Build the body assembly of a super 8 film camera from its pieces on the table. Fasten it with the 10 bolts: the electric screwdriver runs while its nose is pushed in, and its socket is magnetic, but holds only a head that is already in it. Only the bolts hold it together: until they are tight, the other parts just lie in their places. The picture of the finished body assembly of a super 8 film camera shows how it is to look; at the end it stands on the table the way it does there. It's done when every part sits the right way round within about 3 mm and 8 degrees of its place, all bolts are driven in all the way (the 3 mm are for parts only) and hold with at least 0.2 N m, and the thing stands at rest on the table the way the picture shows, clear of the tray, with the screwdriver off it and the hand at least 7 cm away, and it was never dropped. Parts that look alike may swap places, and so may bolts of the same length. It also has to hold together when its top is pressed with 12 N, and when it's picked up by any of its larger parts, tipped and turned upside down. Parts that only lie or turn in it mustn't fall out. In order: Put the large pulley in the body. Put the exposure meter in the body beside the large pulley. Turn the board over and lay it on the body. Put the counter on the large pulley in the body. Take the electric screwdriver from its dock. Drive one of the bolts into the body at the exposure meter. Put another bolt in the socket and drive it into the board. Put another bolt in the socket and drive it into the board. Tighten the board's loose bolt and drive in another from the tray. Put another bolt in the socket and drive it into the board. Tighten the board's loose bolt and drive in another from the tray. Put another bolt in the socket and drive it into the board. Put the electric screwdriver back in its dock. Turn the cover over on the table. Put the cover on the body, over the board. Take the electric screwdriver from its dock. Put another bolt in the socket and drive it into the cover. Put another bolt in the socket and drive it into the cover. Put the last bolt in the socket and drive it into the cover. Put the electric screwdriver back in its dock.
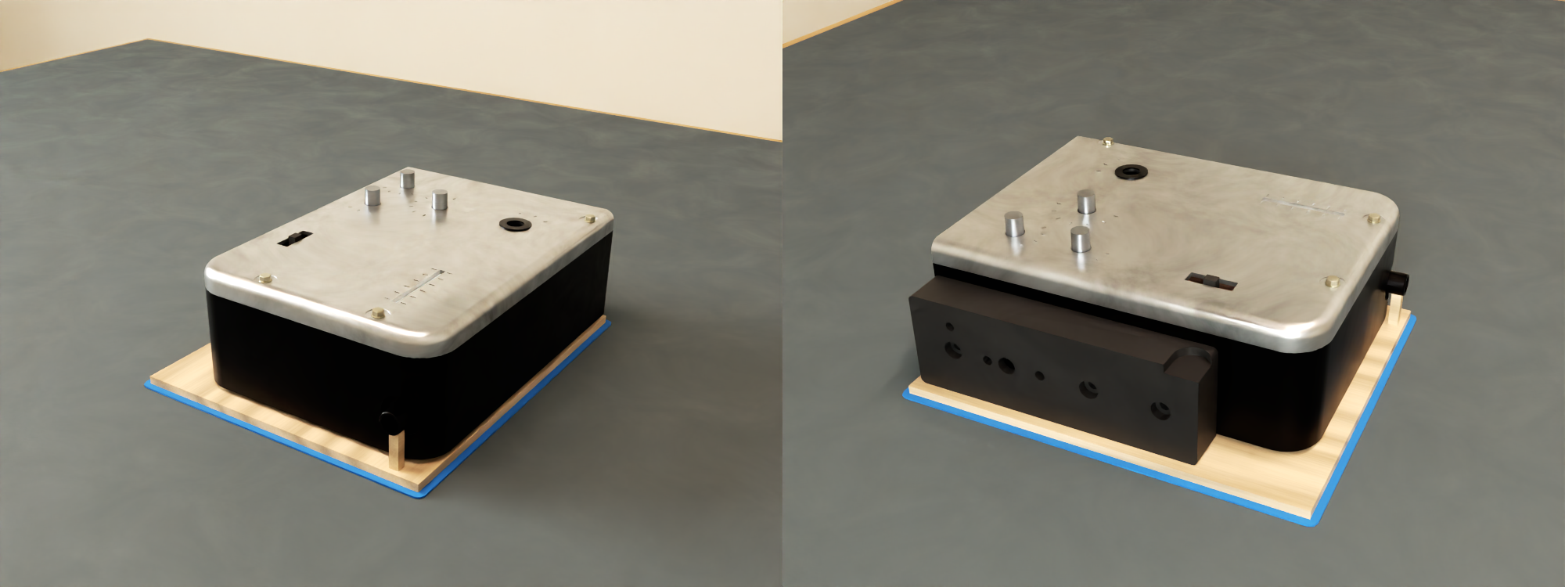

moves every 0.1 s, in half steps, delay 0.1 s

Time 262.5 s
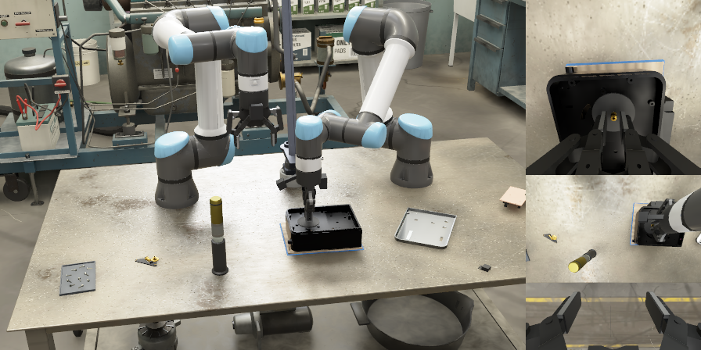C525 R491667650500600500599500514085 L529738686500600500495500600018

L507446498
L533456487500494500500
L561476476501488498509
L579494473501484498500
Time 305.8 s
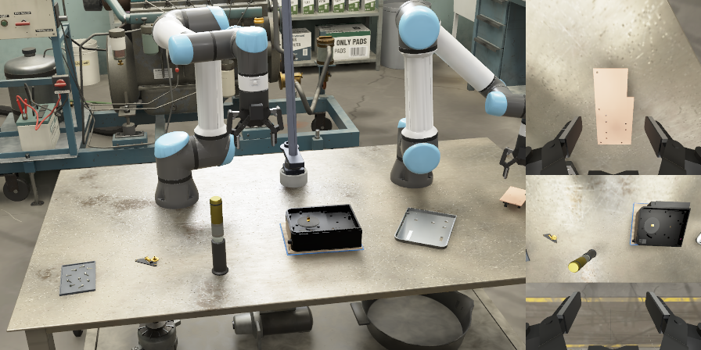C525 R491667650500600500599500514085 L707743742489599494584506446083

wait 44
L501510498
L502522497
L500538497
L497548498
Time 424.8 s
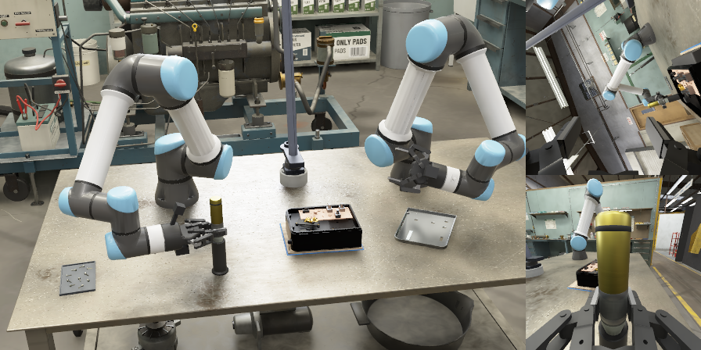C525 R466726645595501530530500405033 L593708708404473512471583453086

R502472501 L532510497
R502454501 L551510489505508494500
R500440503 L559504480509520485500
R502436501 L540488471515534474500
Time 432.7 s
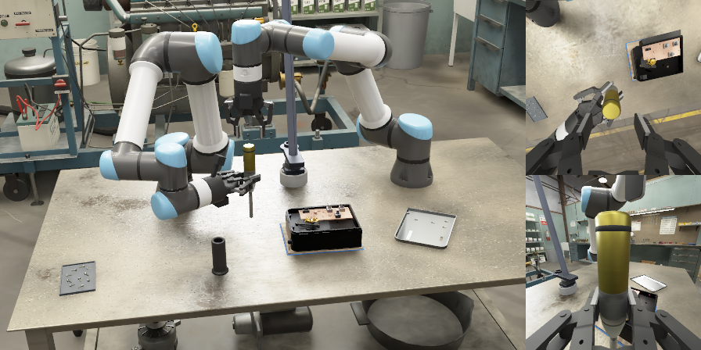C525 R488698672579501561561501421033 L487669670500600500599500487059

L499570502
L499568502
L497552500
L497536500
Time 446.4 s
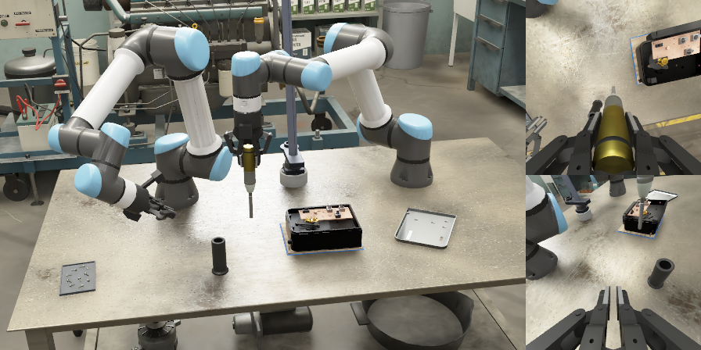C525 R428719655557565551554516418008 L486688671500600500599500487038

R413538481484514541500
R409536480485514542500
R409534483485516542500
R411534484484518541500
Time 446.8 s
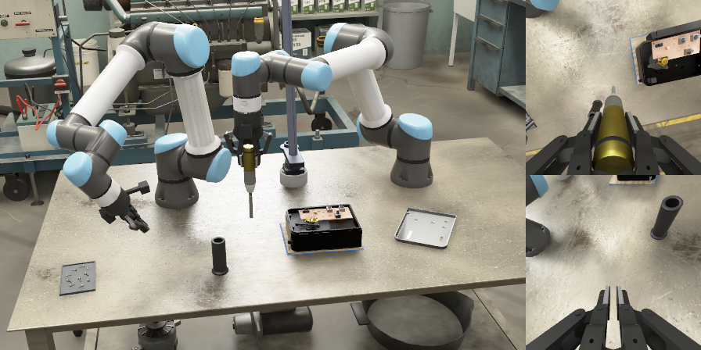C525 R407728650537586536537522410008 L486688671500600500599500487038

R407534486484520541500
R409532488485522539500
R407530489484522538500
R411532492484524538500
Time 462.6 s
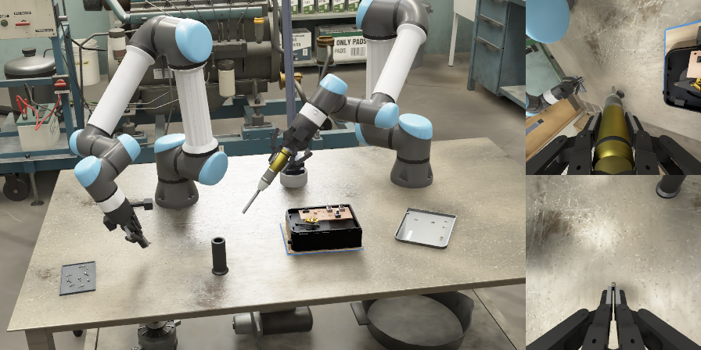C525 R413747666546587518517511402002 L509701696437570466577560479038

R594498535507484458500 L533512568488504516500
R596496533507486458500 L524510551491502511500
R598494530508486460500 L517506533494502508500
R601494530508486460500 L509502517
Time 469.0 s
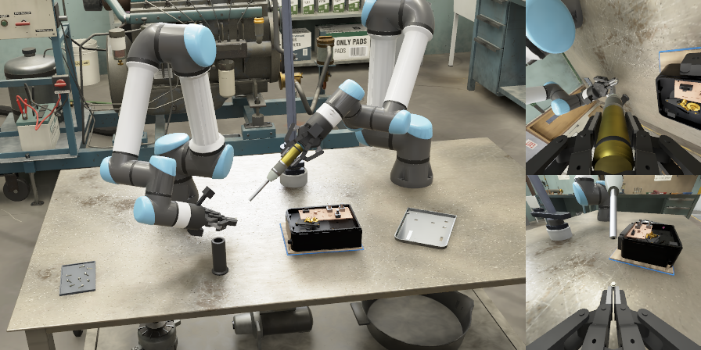C525 R471744687582539543547500412002 L514703709431563464572564473037

L424468461522500459500
L427468461520500457500
L426468458520500457500
L425468457522500459500
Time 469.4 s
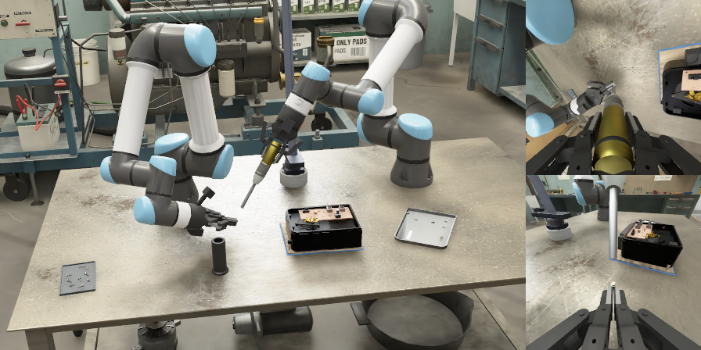C525 R471744687581539543547500412002 L496697700457587477590540482037

L427470457522500459500
L429472458521500460500
L435476463520500465500
L446480468516500469500
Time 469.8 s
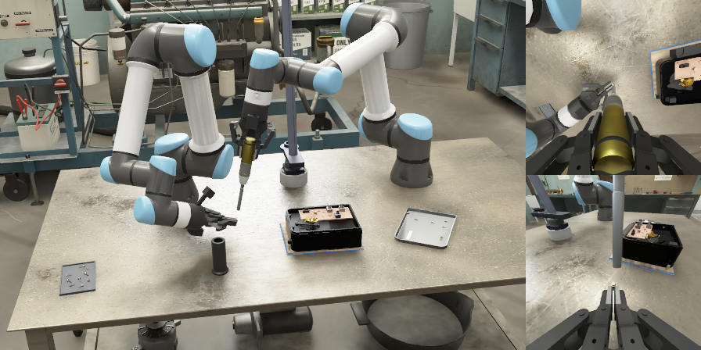C525 R471744687581539543547500412002 L481691691487599493598512487037

L466496482509500482500
L483512492503500492500
L495512496501500498500
hold
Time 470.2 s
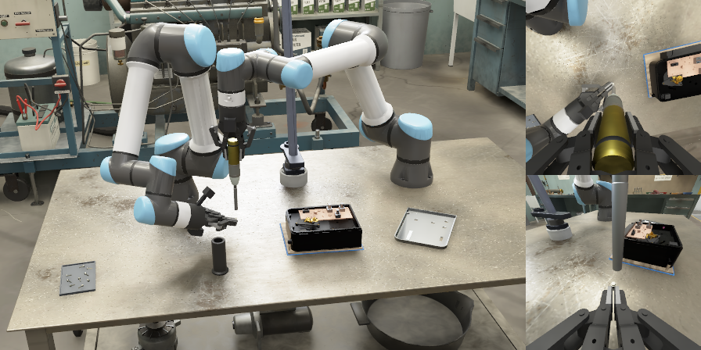C525 R471744687582539543547500412002 L474691688500600499599500487037

L500498500
hold
hold
hold
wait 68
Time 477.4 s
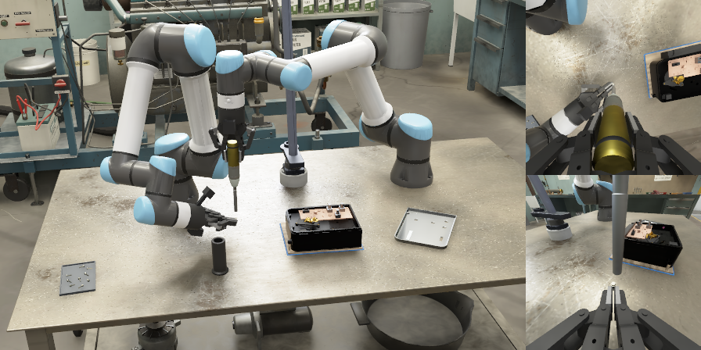C525 R471744687582539543547500412002 L474691688499600499599500487037

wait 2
L500498500500496500500
L499504502500486500500
L498512503500476500500
L496516505500468500500
L498514506500468500500
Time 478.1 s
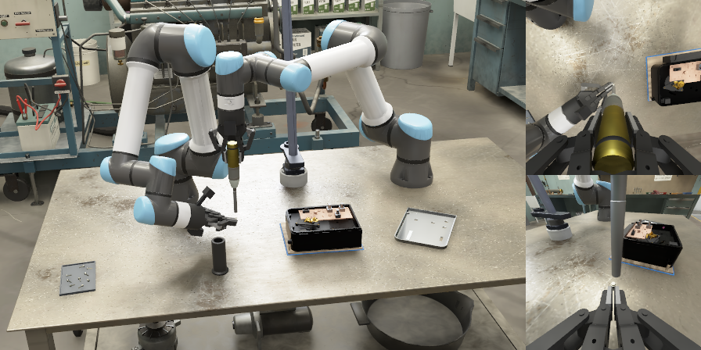C525 R471744687582539543547500412002 L474693688500600499600500497037

L499514504500476500500
R500498500 L500512503500488500500
L502506501
hold
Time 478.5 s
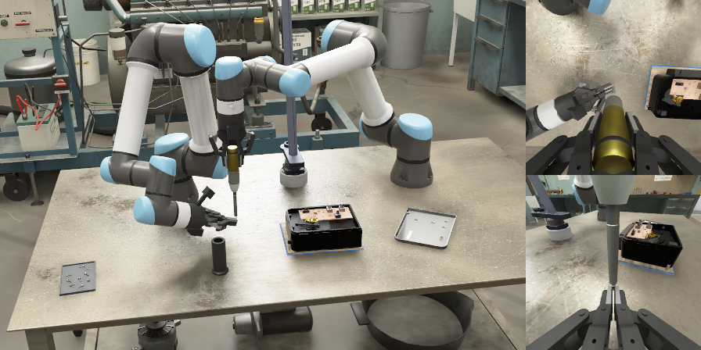C525 R471744687582539543547500412002 L474697689500600499599500515037

L500498500
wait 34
L501498498
hold
L501500498
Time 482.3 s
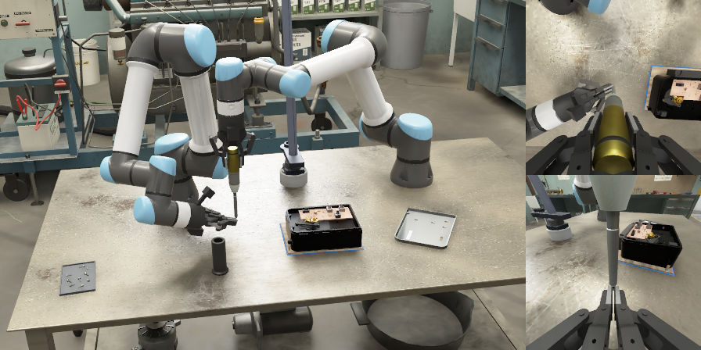C525 R471744687582539543547500412002 L474697689500600499599500515037

L500500500
hold
L499500502
L497502500
L498500499
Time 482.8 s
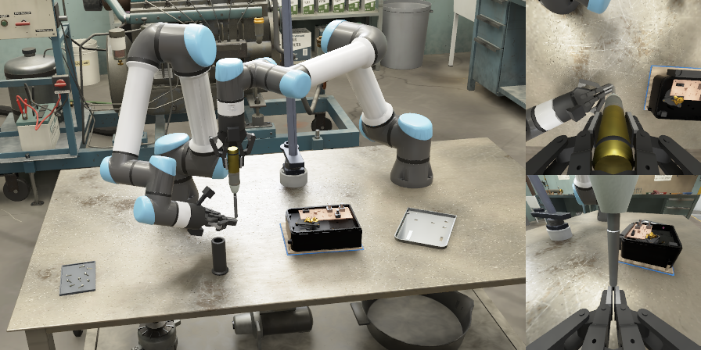C525 R471743687582539543547500412002 L474697689500600499599500515037

hold
L501500498
L502500501
hold
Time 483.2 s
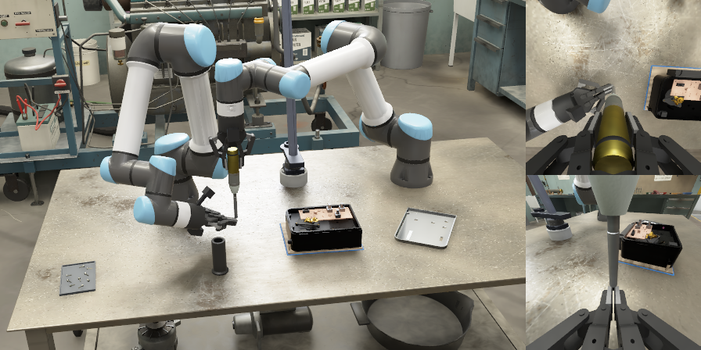C525 R471744687582539543547500412002 L474697688500600500599500515037

L502500501
hold
hold
hold
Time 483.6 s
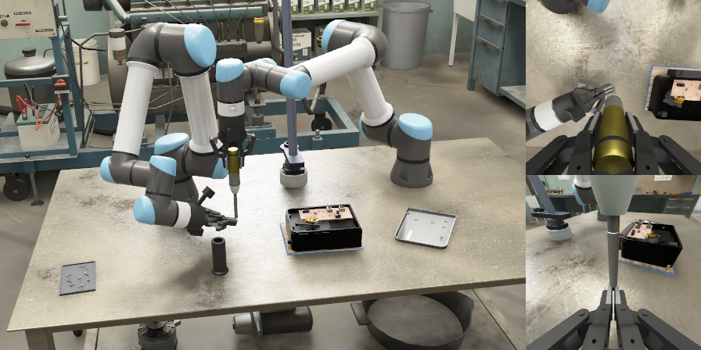C525 R471744687581539543547500412002 L474698689500600499599501515037

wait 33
R500500500500500500514
R500500500500500500503
L500498500
hold
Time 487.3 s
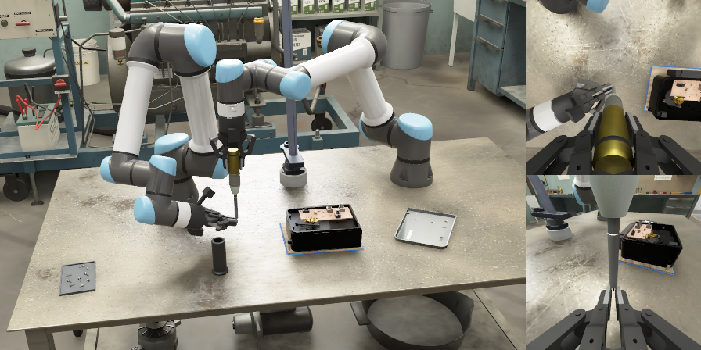C525 R471744687581539543547500412008 L474698689500600499599500515037

hold
hold
hold
hold
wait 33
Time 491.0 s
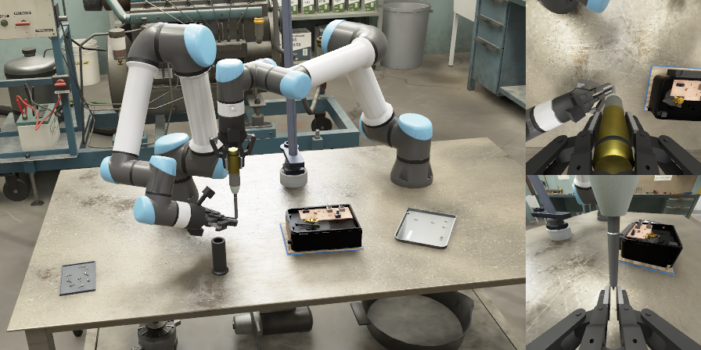C525 R471744687581539543547500412008 L474698689500600499599500515037

hold
hold
hold
hold
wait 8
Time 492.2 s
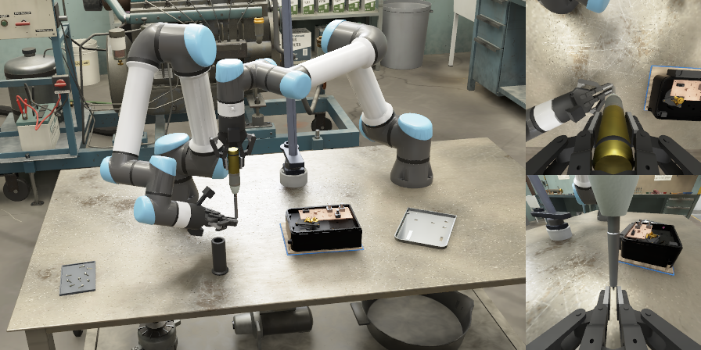C525 R471744687581539543547500412008 L474698689500600499599500515037

hold
hold
hold
hold
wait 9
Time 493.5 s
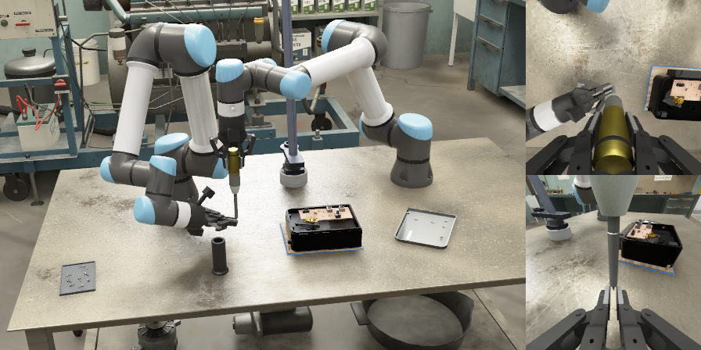C525 R471744687581539543547500412008 L474698689500600499599500515037

hold
hold
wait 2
L500490500
L501476498
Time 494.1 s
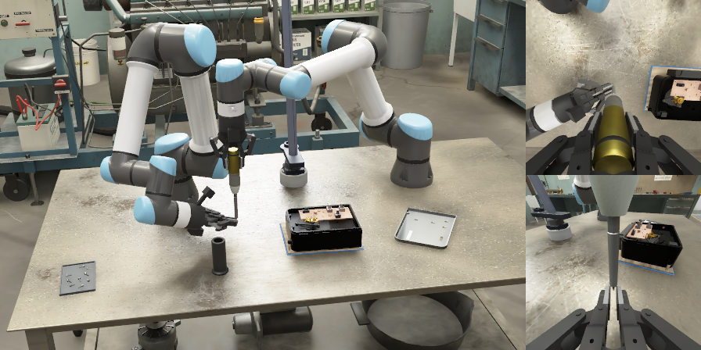C525 R471744687581539543547500412008 L474698689500600499599500515037

R492496497 L512464494
R479492491 L530462488
R459488481500500503500 L550468478
R443488469498502506500 L569480473
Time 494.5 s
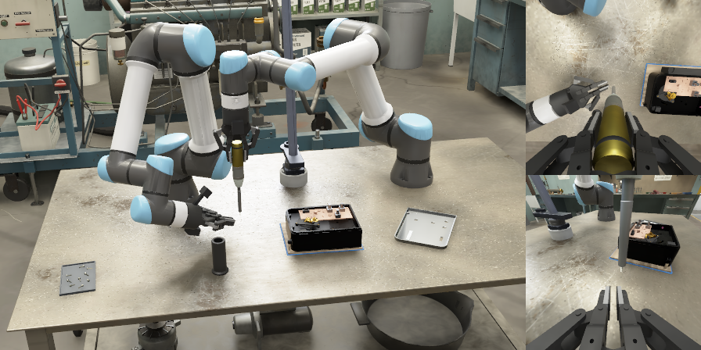C525 R466742685581540543547500411008 L480690686500600499599501515037

R430490466493502512500 L580492471
R420494469490500520500 L582494469
R415500470489500527500 L582494469
R414504471487502533500 L582494469
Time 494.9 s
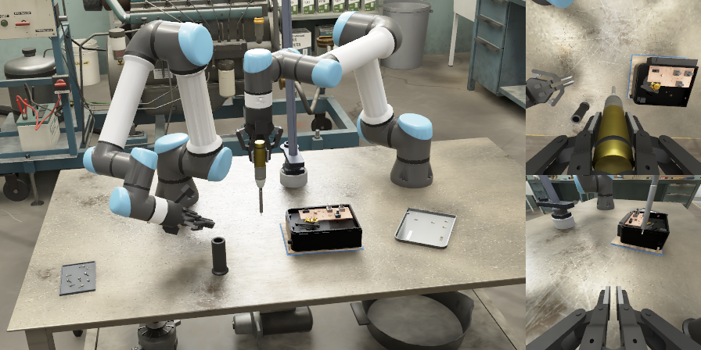C525 R452741678577550539545500411008 L496689680499600499599501515037

R411506472485502536500 L582494469
R406508471483502535500 L583490468
R405510472483502535500 L570492471
R407508474485502536500 L557502476
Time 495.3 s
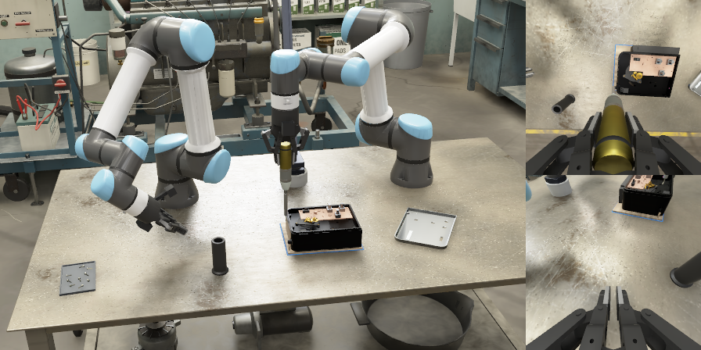C525 R432742672563572531543501410008 L514688673499600499599501515037

R410508473485502536500 L535512484
R408508472484502538500 L515518494
R408508472484502538500 L503514500
R406508471484502538500
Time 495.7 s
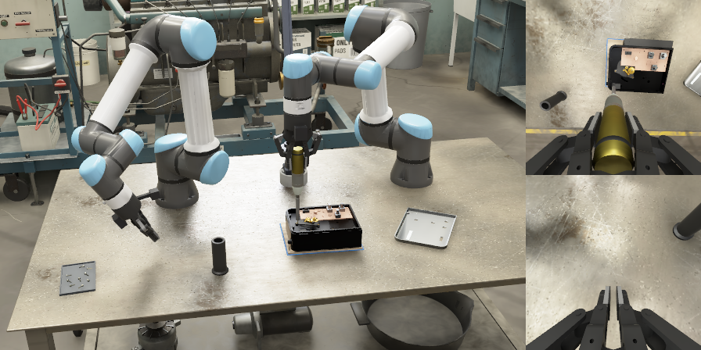C525 R412744667542588521541502409008 L520691670500600500599500515037

R408508469484502538500
R408506469484502538500
R409504468484502538500
R409502468484502538500
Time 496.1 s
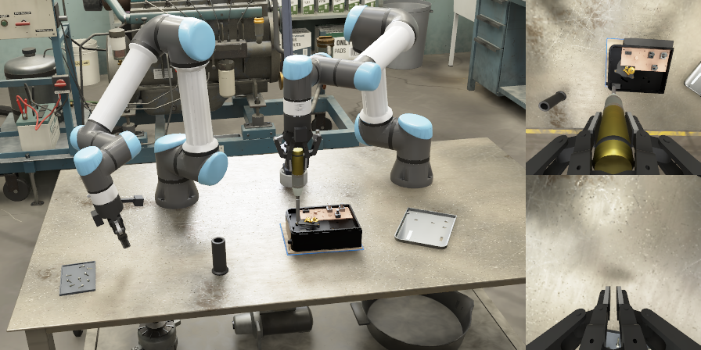C525 R392745660518598510538502408008 L520691670500600499599500515037

R408502469484502538500
R406502471482502537500
R415504472484502533500
R425508473487502530500
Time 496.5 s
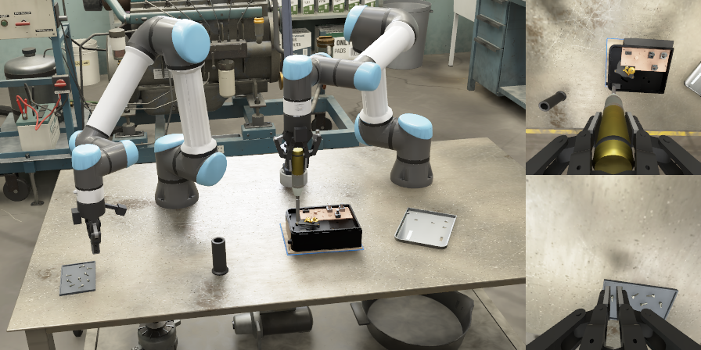C525 R370745653490599497536501407008 L520691670500600499599500515037

R447512480490502523500
R473518489
R490516497498500506500
hold
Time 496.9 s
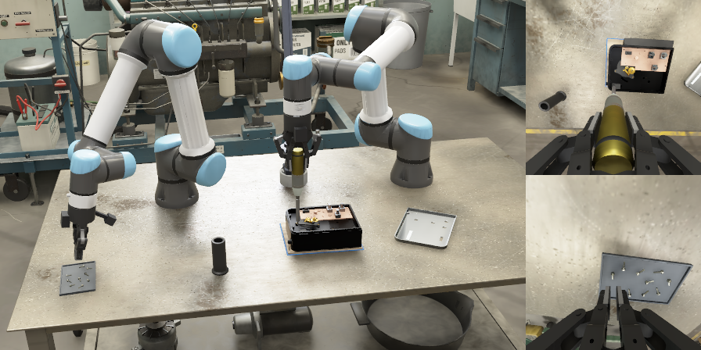C525 R362749651480598493535500406008 L520691670500600499599500515037

hold
hold
hold
hold
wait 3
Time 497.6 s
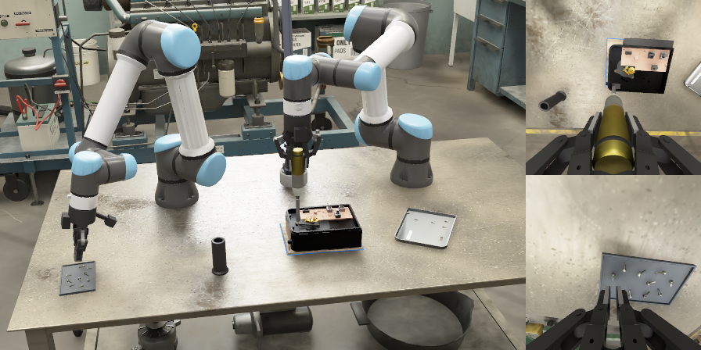C525 R362749651480598493535500407008 L520691670500600499599500515037

hold
hold
hold
hold
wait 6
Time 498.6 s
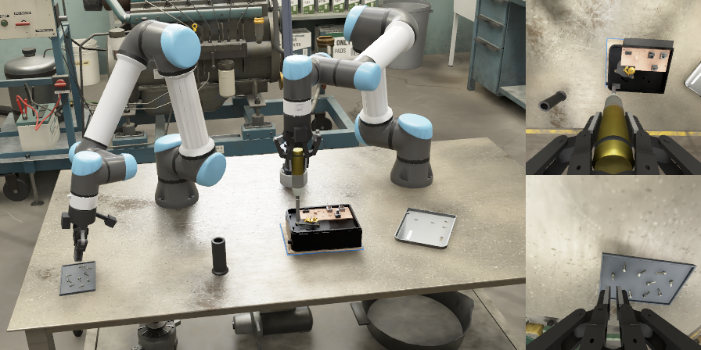C525 R362749651480598493535500407008 L520691670500600499599500515037

hold
hold
hold
hold
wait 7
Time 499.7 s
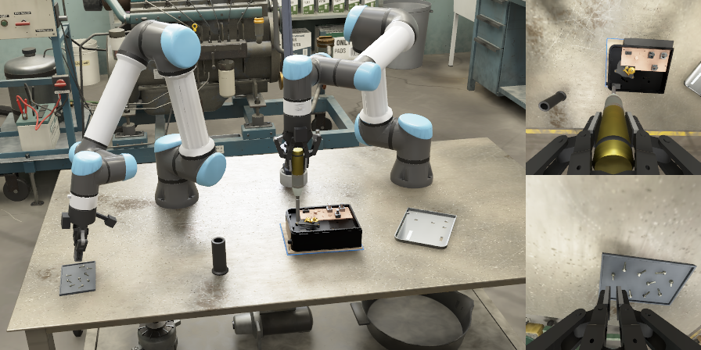C525 R362749651480598493535500407008 L520691670500600499599500515037

hold
hold
hold
hold
hold
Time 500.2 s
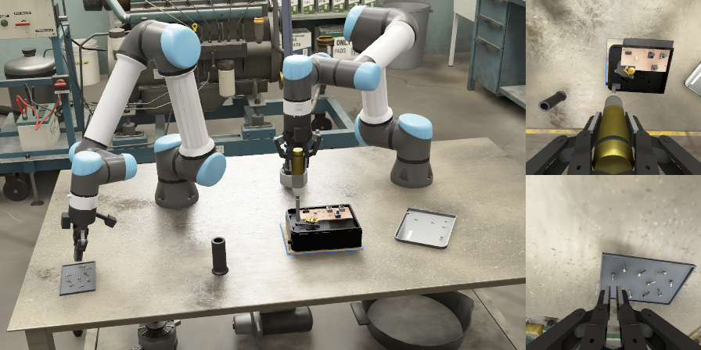C525 R362749651480598493535500407008 L520691670500600499599500515037

hold
hold
hold
hold
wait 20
